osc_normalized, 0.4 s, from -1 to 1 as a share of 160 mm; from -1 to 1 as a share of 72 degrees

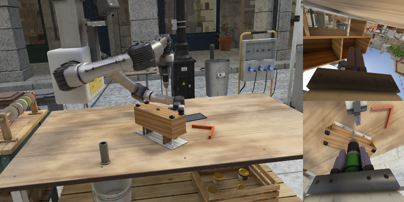R 471 38 348, 2 6 -100, 99 -16 1, 33. L 509 65 84, -16 -97 -18, 99 -16 0, 2. Base. Camera 564 -1317 629, -12 94 -30, 99 11 -6

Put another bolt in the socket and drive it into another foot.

[0.173, 0.076, -0.309, -0.039, 0.018, -0.036, 0.99, 0.000, 0.000, 0.000, 0.000, 0.000, 0.000, 0.99, 0.000, 0.000, 0.000]
